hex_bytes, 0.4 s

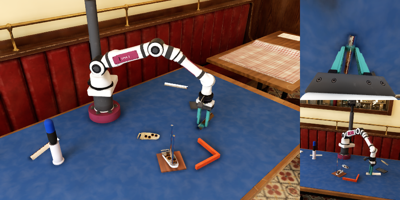R 267 792 1066, 0 100 0, -84 0 55, 32. Camera 804, 0 52 85, 100 0 0

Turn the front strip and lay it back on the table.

86989E8008048014BC99D
